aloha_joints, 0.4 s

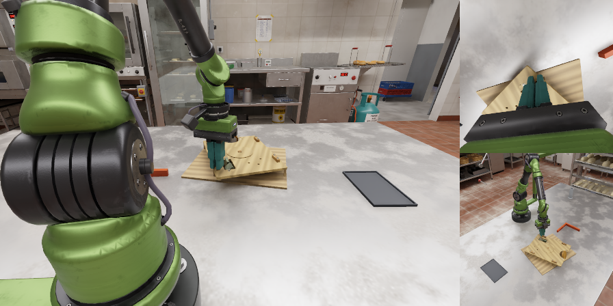R joints -8 19 -29 125 3 45 -20, 312 -101 58, 0 0 -100, 39 92 0, 6. Camera -174 -122 314, 90 -2 -43, -3 -100 -1
[-0.136, 0.334, -0.502, 2.186, 0.048, 0.789, -0.351, 0.07]

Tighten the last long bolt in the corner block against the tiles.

[-0.278, 0.371, -0.657, 2.179, 0.138, 0.811, 0.187, 0.07]
